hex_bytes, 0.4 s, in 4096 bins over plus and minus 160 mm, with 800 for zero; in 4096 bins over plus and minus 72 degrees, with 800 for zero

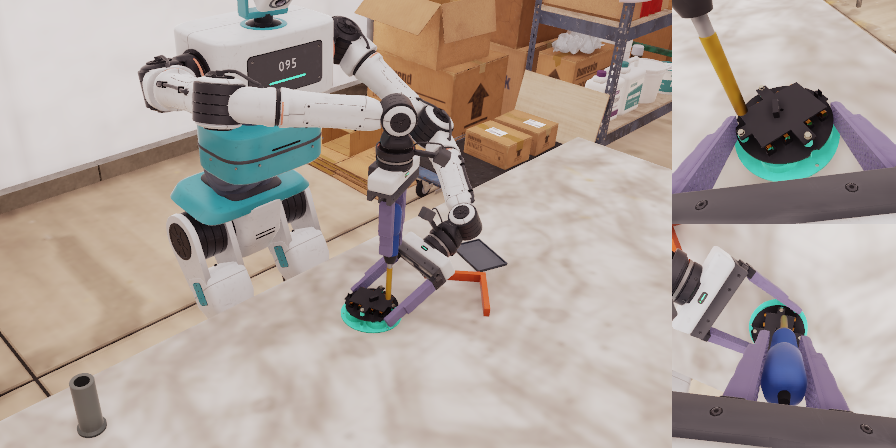R 110 727 1148, 1 100 0, -46 0 -89, 35. L 86 888 1174, -74 48 -47, -54 0 84, 107. Base. Camera 911, 1 51 86, 100 -1 0

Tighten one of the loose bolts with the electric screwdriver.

60596F7DE800800800CEE800800800800800800351800800800
